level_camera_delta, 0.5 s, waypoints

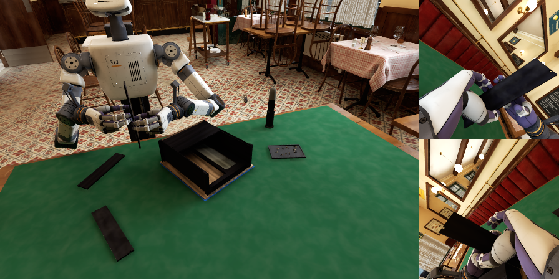R -296 370 744, 95 0 30, 30 0 -95, 69, tips 15 5 124, 24 89 125, 6 89 125, -10 40 66, -21 40 60. L -275 410 748, -95 0 -32, -32 9 94, 48, tips 15 -15 124, 24 -77 126, 6 -77 125, -10 -43 56, -22 -42 51. Base. Camera 1441, -2 55 83, 100 4 0

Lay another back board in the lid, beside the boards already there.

R374512460473503542500t500500500i500500500m500500500r500500500l499500499 L612530531526480441485t501477496i499511498m500510497r500501500l501500500 B500500500
